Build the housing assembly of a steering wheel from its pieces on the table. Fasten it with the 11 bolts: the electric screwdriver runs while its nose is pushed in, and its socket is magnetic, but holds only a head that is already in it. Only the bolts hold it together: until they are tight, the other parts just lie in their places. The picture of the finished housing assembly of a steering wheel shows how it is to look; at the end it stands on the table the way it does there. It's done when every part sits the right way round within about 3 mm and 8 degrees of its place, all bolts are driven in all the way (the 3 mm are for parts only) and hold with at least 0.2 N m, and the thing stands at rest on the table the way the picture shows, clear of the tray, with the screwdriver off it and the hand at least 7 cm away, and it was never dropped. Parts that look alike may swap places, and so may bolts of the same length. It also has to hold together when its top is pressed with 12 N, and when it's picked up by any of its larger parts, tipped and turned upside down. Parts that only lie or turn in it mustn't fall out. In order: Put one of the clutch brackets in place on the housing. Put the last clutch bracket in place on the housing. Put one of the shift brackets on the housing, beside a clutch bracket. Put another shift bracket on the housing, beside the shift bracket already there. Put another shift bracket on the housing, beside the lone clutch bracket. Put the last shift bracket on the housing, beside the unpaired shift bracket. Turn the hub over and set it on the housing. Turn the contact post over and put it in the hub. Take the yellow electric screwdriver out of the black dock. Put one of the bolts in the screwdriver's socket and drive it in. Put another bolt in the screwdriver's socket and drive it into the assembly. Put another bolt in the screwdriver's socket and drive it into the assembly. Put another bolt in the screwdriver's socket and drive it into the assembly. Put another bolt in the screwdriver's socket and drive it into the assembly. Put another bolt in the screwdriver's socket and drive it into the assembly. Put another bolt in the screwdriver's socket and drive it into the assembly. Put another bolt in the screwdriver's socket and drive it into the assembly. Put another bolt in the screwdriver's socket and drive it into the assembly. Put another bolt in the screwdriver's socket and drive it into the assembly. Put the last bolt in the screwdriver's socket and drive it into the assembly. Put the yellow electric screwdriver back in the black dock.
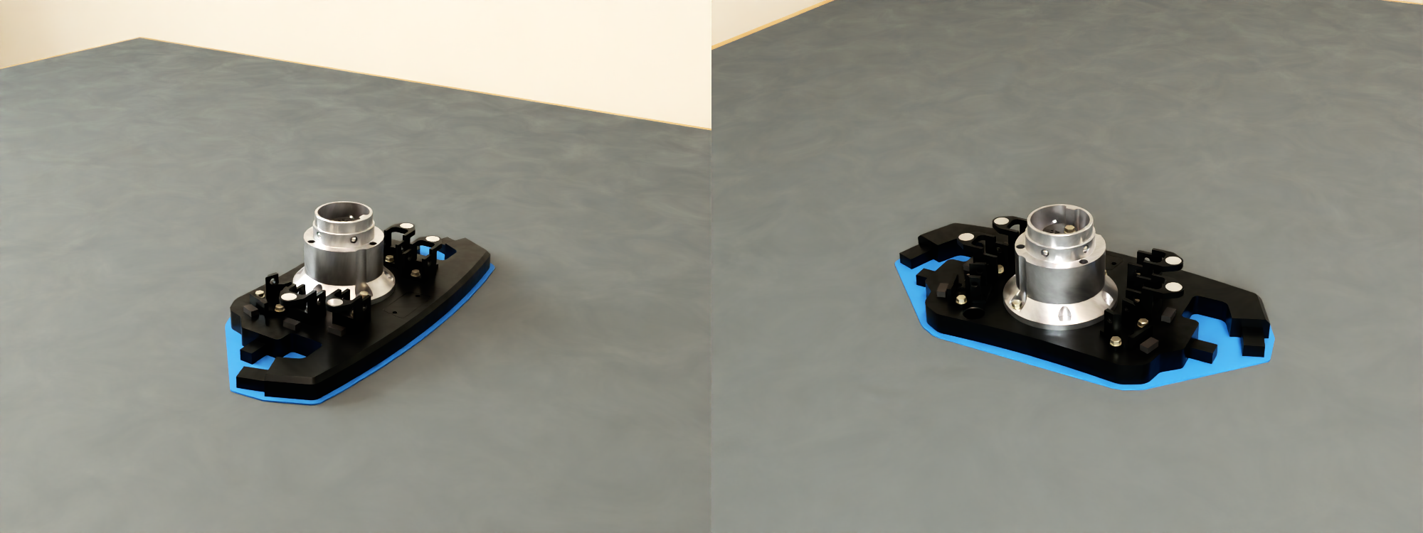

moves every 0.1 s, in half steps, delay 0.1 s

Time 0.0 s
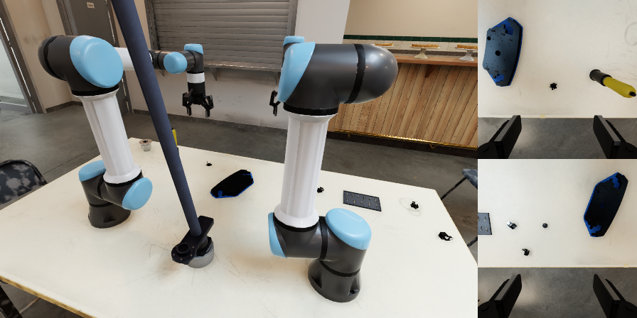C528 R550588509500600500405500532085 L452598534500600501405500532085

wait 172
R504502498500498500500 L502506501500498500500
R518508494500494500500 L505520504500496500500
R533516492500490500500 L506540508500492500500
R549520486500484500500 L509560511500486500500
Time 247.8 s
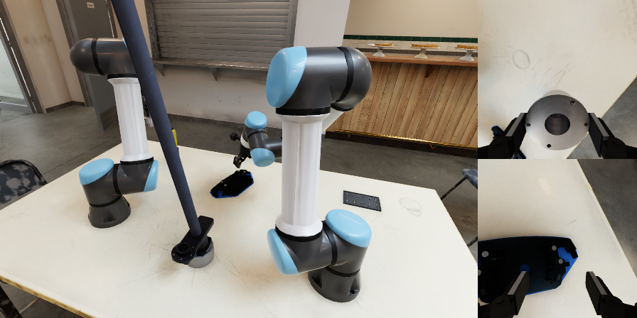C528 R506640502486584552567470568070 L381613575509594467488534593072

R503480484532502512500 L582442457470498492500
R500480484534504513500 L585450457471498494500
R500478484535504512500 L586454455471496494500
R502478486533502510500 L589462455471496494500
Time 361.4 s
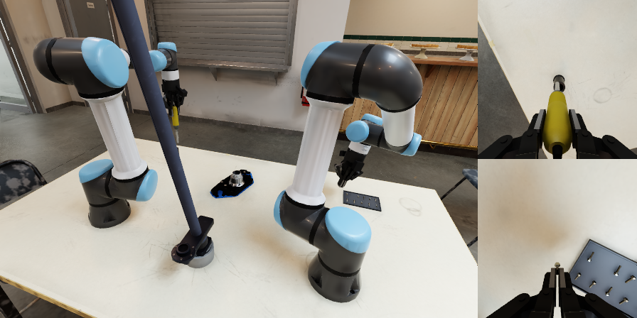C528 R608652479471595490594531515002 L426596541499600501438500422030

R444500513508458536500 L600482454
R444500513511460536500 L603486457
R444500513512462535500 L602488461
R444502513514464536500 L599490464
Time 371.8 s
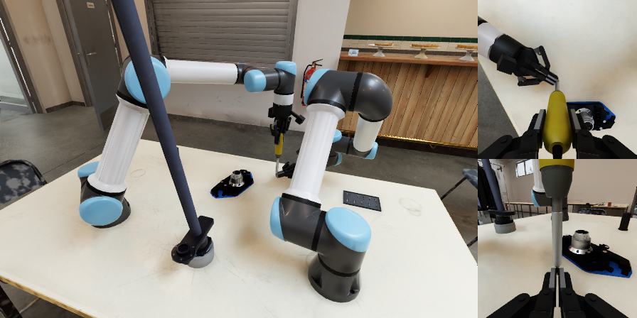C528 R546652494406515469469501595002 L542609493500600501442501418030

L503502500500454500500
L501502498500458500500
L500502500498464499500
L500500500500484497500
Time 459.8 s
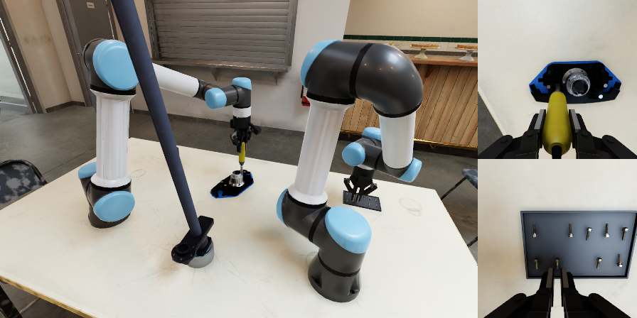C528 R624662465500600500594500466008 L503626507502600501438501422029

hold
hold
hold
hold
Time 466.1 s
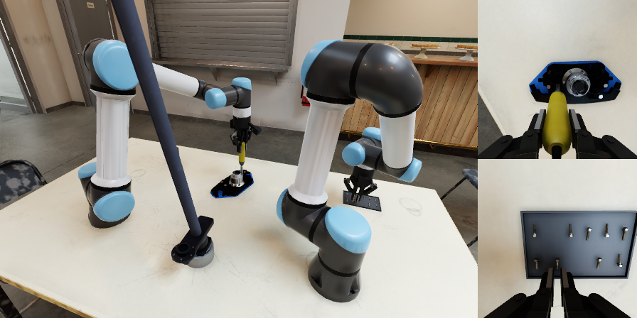C528 R624662465500600500594500466008 L503627507502600501438502422029

R500506500
R500506500
R498506499
R497506500
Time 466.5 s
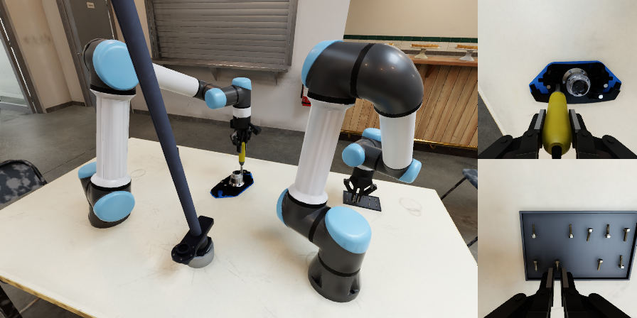C528 R624663465500600500594500466008 L503627507502600501438502422029

R499506502
hold
R500504500
R500504500
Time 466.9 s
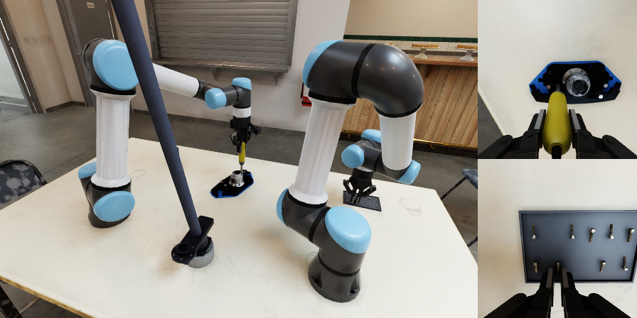C528 R624664465500600500594500466008 L503627507502600501438502422029

R500506500
R500506500
R500506500
R500504500
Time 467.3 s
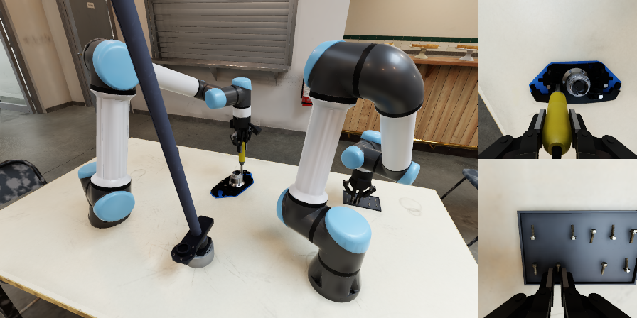C528 R624665465500600500594500466008 L503627507502600501438502422029

R500504500
R500506500
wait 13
L497512500
hold
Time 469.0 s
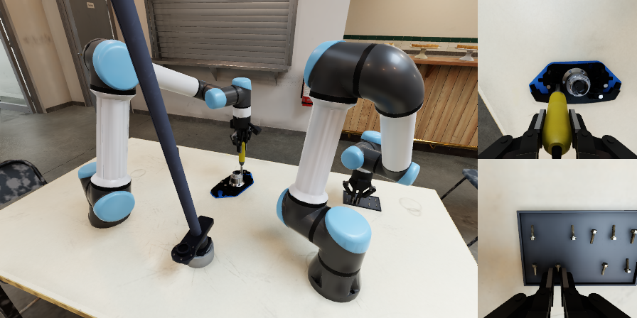C528 R624665465500600500594500466008 L503627507502600501438502422029

hold
L500510500
hold
hold
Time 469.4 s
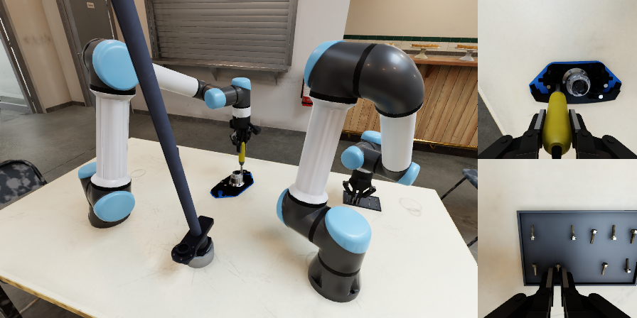C528 R624665465500600500594500466008 L503626507502600501438502422029

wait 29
R500504500
R502502501
R503500500
hold
hold
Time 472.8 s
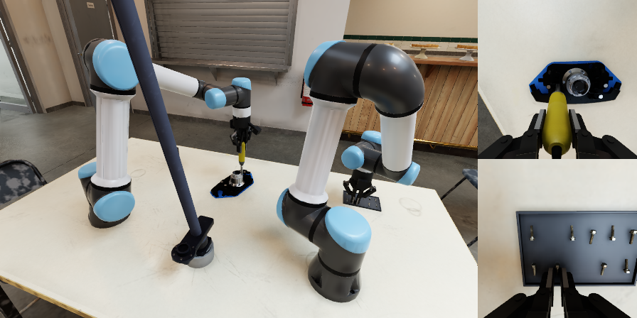C528 R624665465500600500594500466008 L503627507502600501438502422029

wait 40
R500500500500498500497
hold
hold
hold
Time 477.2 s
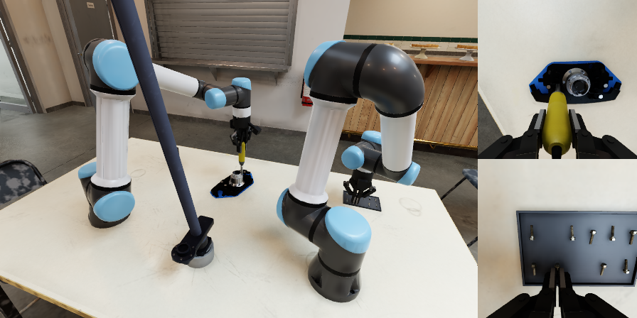C528 R624665465500600500594500467002 L503627507502600501438502422029

R500498500
R500484500
R499470502
R490460505499492507500 L498512499
R481460507497480513500
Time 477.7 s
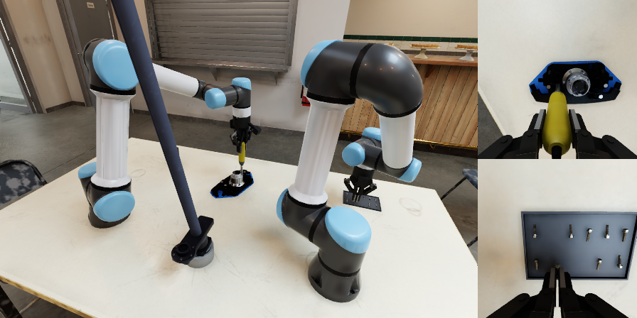C528 R623660466498600499595502469002 L503627507502600501438502422029

R468464512496468520500
R454472516496460526500
R450478518496458529500
R447484518499456531500
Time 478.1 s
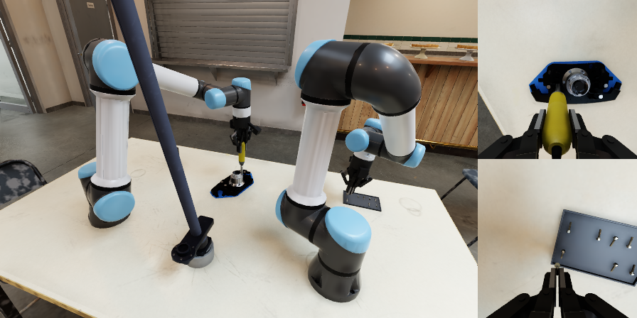C528 R614653469482598494598518496002 L503627507502600501438502422029

R445490518501458533500
R443494520504458532500
R443498520505458534500
R443500520508460536500
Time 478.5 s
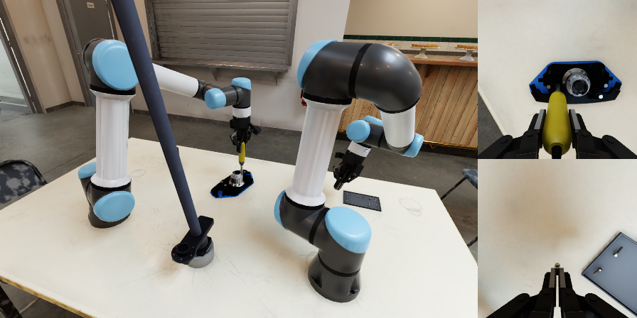C528 R602651473463592487588539527002 L503627507502600501438502422029

R445502521511460536500
R446500522512462535500
R445500521514464536500
R443502520517464538500 L500508500
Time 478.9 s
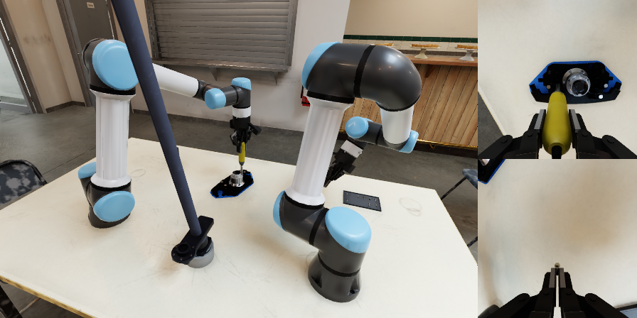C528 R591651477448583482568553551002 L503627507502600501438502422029

R443504520519466540500 L499496502
R446502522520468538500 L500480500
R446502522521470537500 L504460498
R445502521523472538500 L512438495
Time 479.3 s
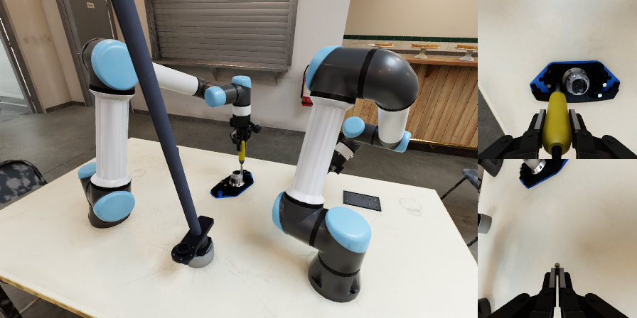C528 R579652481432569477536559573002 L503624507502600501438502422029

R443502520524472539500 L533428486
R445504518526474541500 L554430478
R446504520527476542500 L570436474
R448504521527480542500 L576446473
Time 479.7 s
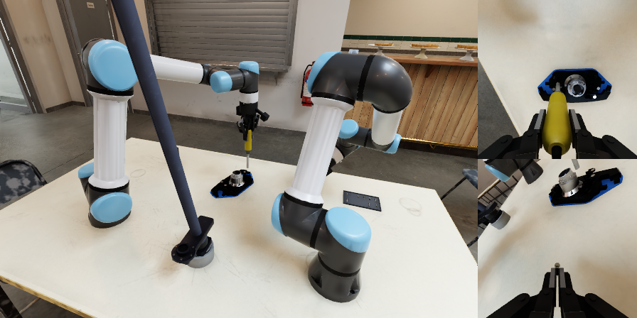C528 R566652486418550472499547588002 L514607503502600501438502422029

R446502522530482542500 L581458470
R446500522530484542500 L583468468
R445498521530486542500 L587482469
R448498521530488539500 L583496471
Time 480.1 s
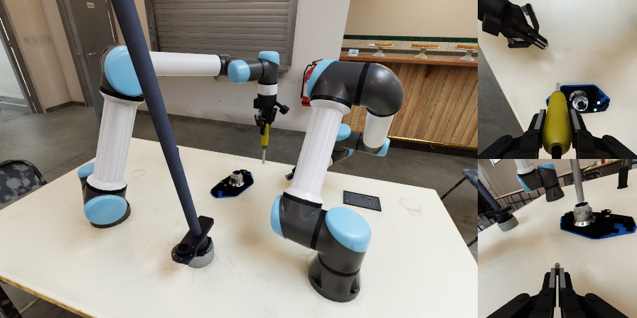C528 R554652490410531470476523594002 L532600496502600501438502422029

R455500519525492535500 L565518477
R467500514519494527500 L539530486
R478500507514496520500 L519530493
R486500504508500512500 L505520497
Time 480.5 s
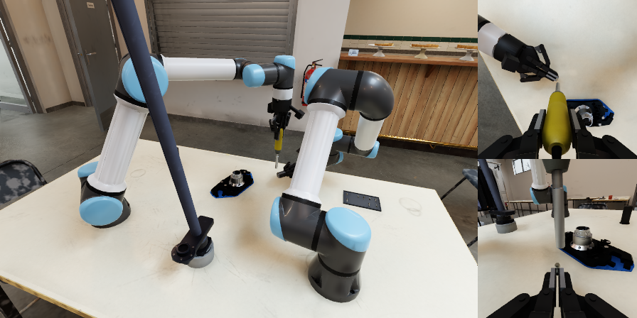C528 R546652493407518468469504595002 L542605493502600501438502422029

R493502502503500505500 L500510500
R497500500
hold
hold
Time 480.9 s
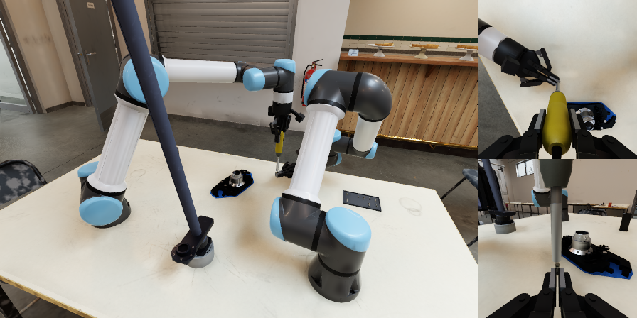C528 R545652494406515469468500595002 L542607493502600501438502422029

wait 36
L498502499
L497506500
L496508499
L496510499
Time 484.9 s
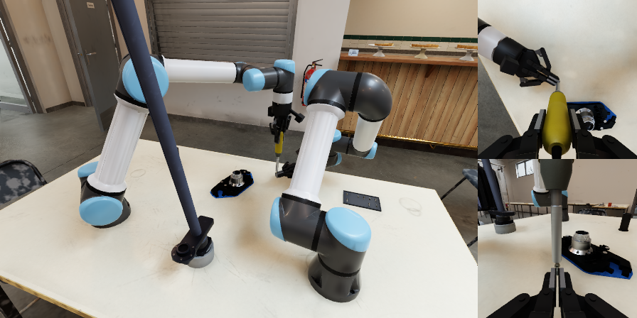C528 R545652494406515469468500595002 L542608493502600501438502422029

L499506502
L502500504
L505500504
L506500500
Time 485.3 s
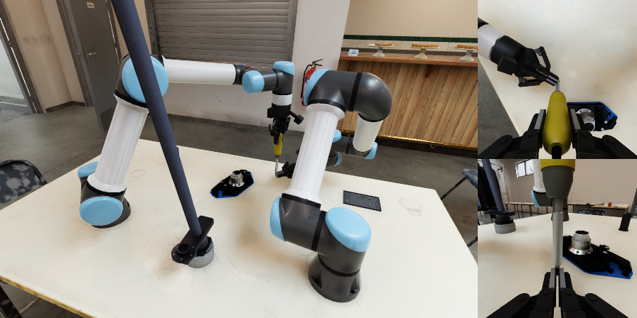C528 R545652494406515469468500595002 L542609493502600501438502422029

L503500497
L500500494
L495500496
L494500500
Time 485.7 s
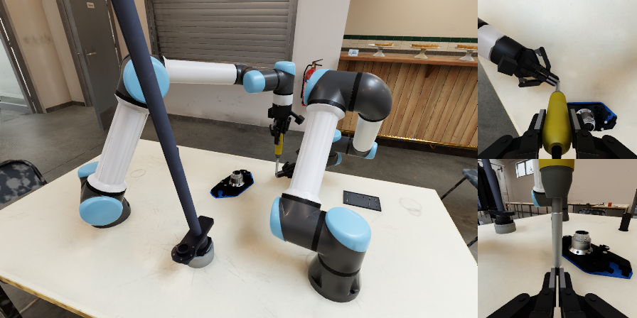C528 R545652494406515469468500595002 L542609492502600501438502422029

hold
L502500501
hold
hold
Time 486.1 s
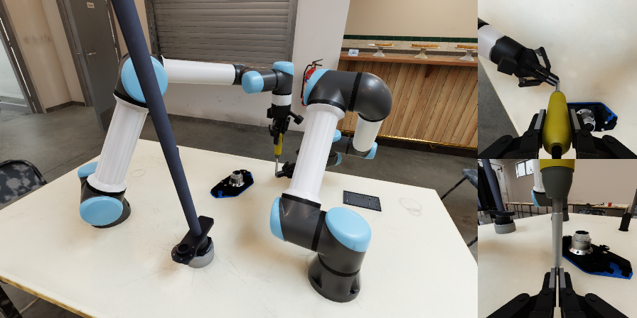C528 R545652494406515469468500595002 L542609493502600501438502422029

hold
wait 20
L500500500500494500500
L500500500500476500500
L503500500500462500500
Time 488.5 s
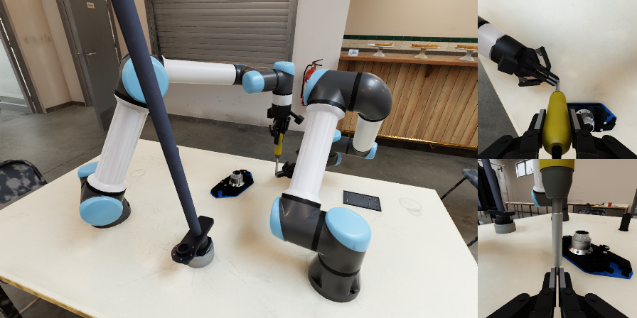C528 R545652494406515469468500595002 L542609493502600501444502417029

L503500500500456500500
L503500500500456500500
L500500500498462499500
L500500500498476499500
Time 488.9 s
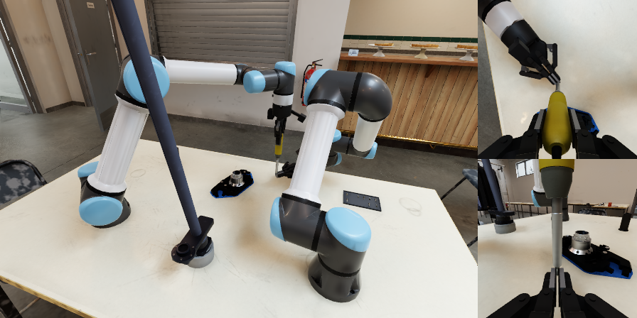C528 R545652494406515469468500595002 L542609493501600501473502404029

L500500500500508500500
L500500500500534500500
L500500500498544499500
L500500500500546500500
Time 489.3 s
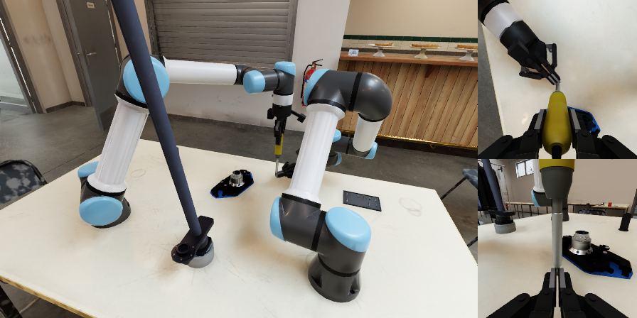C528 R545652494406515469468500595002 L542609493502600501456502410029

L500500500500546500500
L500498500500546500500
L502498501500544500500
L500498500500544500500
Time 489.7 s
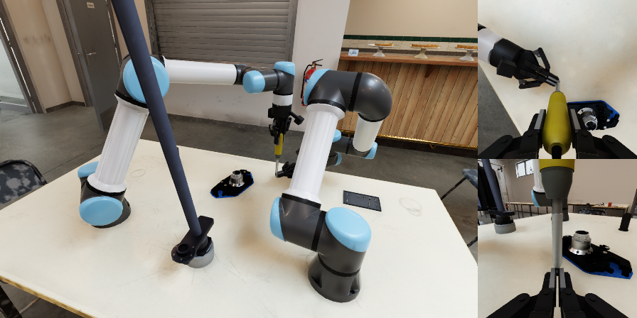C528 R545652494406515469468500595002 L542609493502600501428502430029

L500498500498546499500
L500498500500544500500
L500498500500544500500
L500498500500544500500
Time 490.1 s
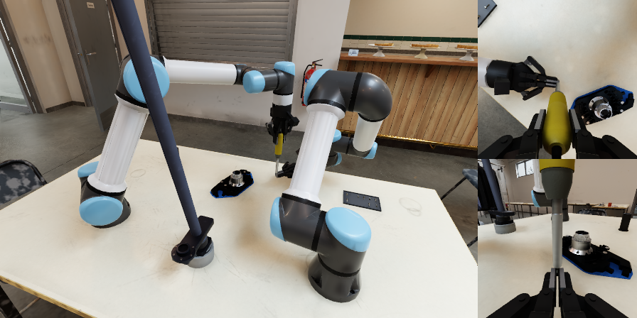C528 R545652494406515469468500595002 L542609493502600501411502455029

L500498500499540502500
L500498500499528502500
L499498502500496500500
L499500502500476500500
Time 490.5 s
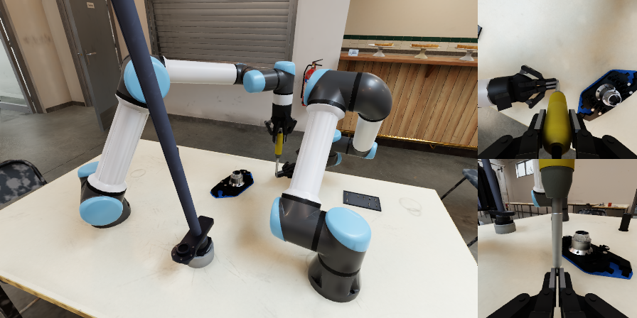C528 R545652494406515469468500595002 L542609493502600500403502475029

L500502500500486500500
L500502500500500500500
hold
L500500500500502500500
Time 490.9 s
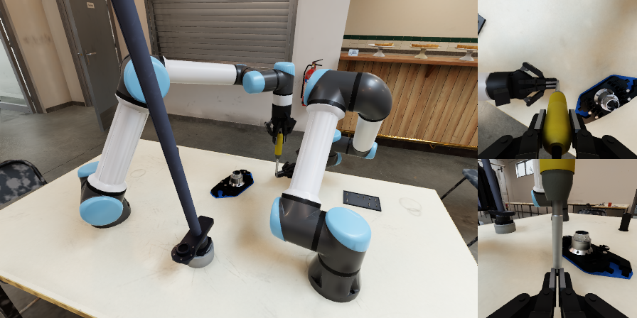C528 R545652494406515469468500595002 L542609493502600500405502470029

hold
hold
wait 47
R500500500502500501508
hold
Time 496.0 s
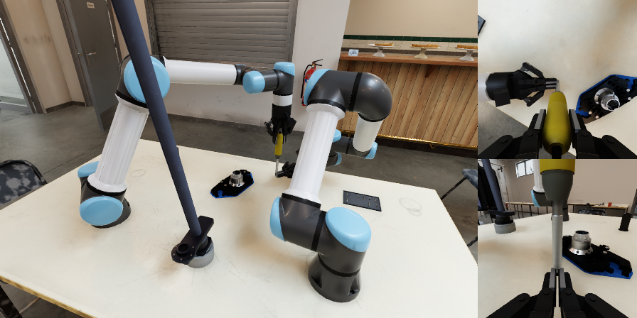C528 R545652494406515469468500595003 L542609493502600500405502470029

hold
hold
R507498504 L498492499
R520496507 L498478499
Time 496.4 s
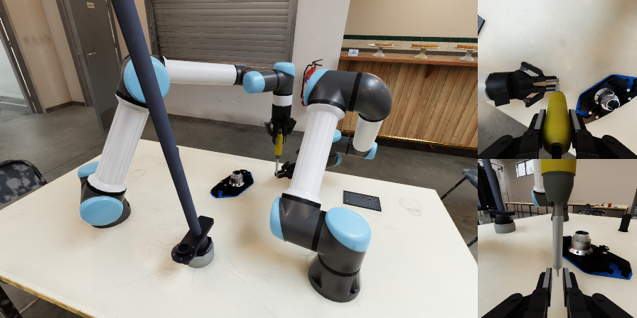C528 R546651494406515469468500595014 L542609493502600500405502470029

R538496509503500497500 L490464496500496500500
R550496506511498491500 L470458495500488500500
R561496503519498484500 L446460495500482500500
R571494498524496478500 L424472493500478500500
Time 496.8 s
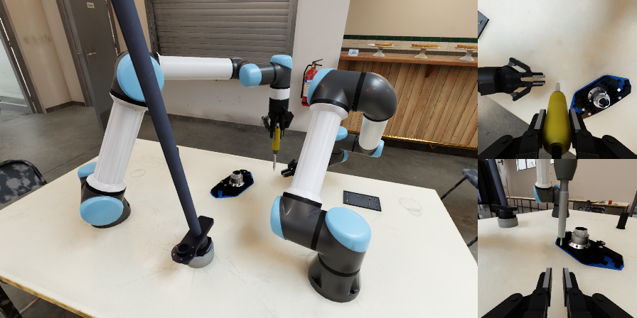C528 R556651495408523470468494594014 L535601492502600500407502463029

R577494490528494474500 L414484489500474500500
R578496486529492472500 L411492490499472502500
R578498483529490472500 L408502490500474503500
R579498481529488472500 L407510491500474503500
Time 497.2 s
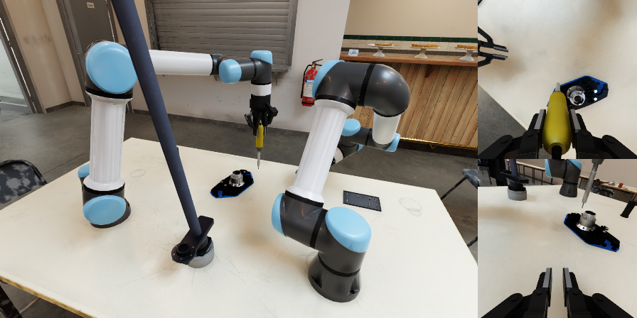C528 R573650492416546473460481590014 L516600490502600500417502445029

R578498483528486471495 L410518494500474500500
R578498483528486471500 L410526494499472502500
R578498483528486471500 L416536493500472503500
R581498483526484470500 L423550494500474503500
